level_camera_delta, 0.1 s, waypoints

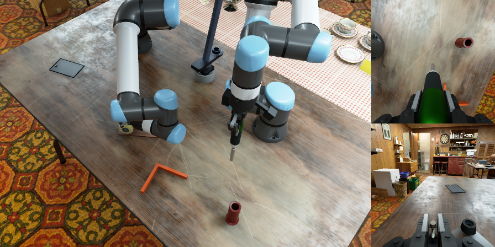R -264 947 831, -83 14 54, 54 -1 84, 11. L 153 757 601, 0 100 0, -46 0 -89, 31. Camera 1859, 0 78 63, 100 0 0

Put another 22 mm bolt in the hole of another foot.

R499501500500500499490 L500499500500500501470
